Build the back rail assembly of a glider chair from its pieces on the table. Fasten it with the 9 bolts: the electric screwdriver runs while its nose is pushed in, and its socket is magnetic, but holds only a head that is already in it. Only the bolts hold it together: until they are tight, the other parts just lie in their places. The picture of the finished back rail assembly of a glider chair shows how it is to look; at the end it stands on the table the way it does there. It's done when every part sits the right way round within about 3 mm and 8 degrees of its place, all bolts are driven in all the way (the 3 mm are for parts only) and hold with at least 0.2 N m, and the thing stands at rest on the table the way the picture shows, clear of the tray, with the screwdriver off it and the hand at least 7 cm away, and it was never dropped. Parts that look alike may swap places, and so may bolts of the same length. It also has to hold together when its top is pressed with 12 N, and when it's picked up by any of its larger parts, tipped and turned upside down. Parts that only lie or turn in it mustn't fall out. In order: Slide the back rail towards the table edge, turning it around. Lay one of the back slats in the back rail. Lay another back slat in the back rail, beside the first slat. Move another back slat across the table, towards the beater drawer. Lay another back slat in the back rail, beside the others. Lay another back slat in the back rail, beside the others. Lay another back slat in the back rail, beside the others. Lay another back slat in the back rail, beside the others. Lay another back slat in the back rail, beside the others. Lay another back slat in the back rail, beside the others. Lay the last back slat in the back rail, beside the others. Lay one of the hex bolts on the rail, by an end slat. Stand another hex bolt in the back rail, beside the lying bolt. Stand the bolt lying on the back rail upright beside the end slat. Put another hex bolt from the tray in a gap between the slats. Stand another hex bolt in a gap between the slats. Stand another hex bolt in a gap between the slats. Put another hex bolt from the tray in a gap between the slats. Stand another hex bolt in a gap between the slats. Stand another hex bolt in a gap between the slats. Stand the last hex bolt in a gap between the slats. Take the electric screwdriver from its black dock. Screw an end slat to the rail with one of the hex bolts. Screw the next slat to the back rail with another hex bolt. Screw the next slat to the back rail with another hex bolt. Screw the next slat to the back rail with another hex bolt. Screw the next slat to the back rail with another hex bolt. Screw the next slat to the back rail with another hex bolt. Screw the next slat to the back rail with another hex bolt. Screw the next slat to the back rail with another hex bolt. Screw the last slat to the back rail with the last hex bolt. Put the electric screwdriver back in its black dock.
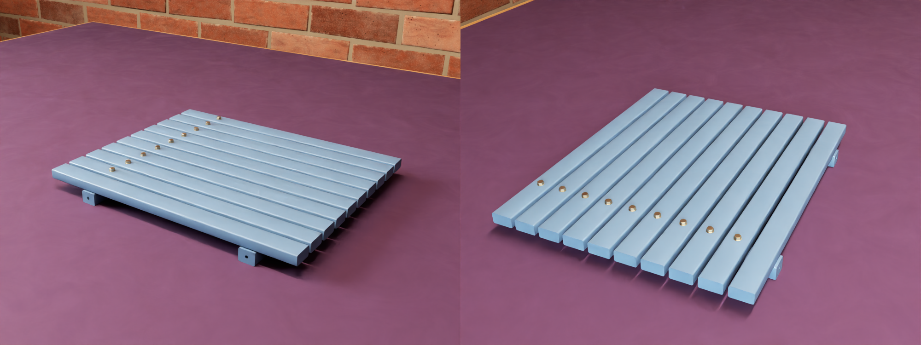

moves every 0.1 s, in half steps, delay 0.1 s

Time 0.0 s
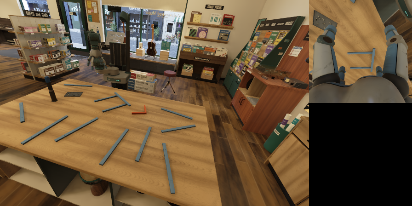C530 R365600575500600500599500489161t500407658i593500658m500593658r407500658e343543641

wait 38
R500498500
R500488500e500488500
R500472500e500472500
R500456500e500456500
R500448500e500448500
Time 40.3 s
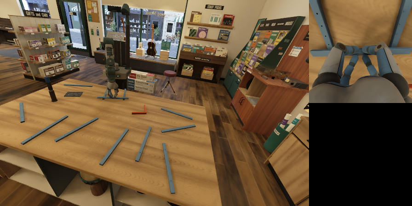C530 R409664541501600500575499434021t500481657i520500657m500520657r478500658e394545587

R488500500500534500500
R490500500500530500500
R492502500500526500500
R494502501500520500500
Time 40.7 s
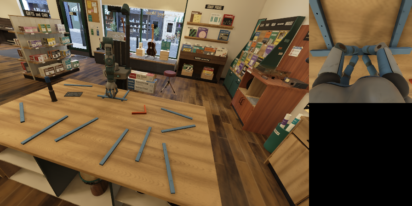C530 R407664541501600500557499418021t500481657i520500657m500520657r478500658e393545587

R496502503500514502500
hold
R498502500500504500500
hold
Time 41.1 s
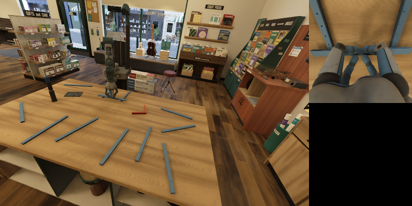C530 R407664541501600500552499415021t500481657i520500657m500520657r478500658e392545587

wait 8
Rt500514492i477500486m500477486r525500485
Rt500501497i494500495m500494495r508500494
Rt500489500i509500500m500509500r493500499
Rt500486501i512500501m500512501r489500500
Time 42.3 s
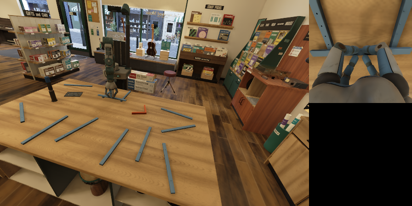C530 R406664541501600500551499414023t500479655i521500656m500521656r478500656e392545587

Rt500487502i514500502m500514502r487500501
Rt500495501i507500501m500507501r493500501
Ri502500500m500502500r498500500
Rr501500500
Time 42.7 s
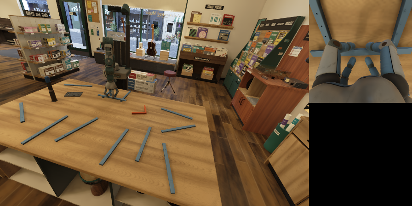C530 R406664541500600500551499414047t500467657i533500657m500533657r468500657e393545587

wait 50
R500496500
R500488500
R498476500
R496460501
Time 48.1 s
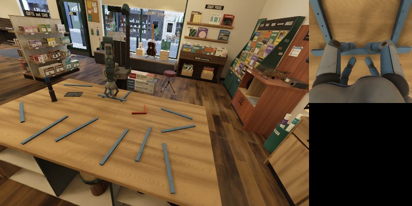C530 R406661541500600500551499414047t500467657i533500657m500533657r468500657e392543589

R486450503
R465454507502498500500
R443464511502496500500
R423476515500494500500
